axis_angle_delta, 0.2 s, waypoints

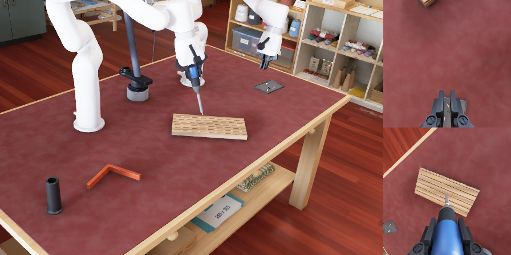R 373 -59 267, 17 20 -96, -47 -84 -26, 35. L 391 454 177, 2 -27 -96, -100 -6 0, 10. Camera 1329 -1255 915, -53 68 -51, 76 65 8

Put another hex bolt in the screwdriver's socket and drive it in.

right position: -0.6 -1.6 -2.6; rotation: -0.97 -0.16 -0.18 2.7; gripper: 0.1
left position: -1.6 4.7 -2.8; rotation: 0.96 0.08 0.27 9.3
